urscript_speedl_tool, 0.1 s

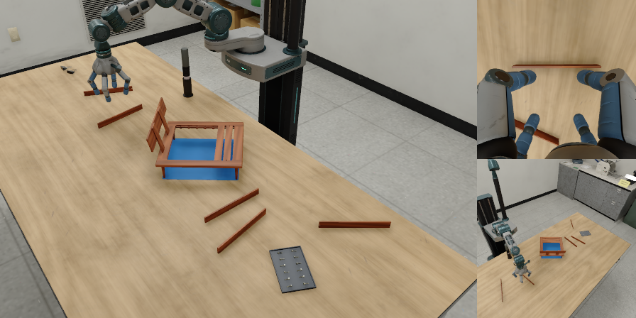R -533 870 1606, 0 100 0, -100 0 -2, 97, tips 0 -58 157, 58 0 157, 0 58 157, -58 0 157. Base. Camera 1746, 0 61 79, 100 0 0

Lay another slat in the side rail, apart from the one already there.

speedl(in_tool([0.020, -0.041, 0.141, 0.00, 0.00, 0.00]), a=5)
rq_move(100)
set_thumb([0.000, 0.000, 0.000])
set_index([0.000, 0.000, 0.000])
set_middle([0.000, 0.000, 0.000])
set_ring([0.000, 0.000, 0.000])
set_base([0.000, 0.000, 0.00])
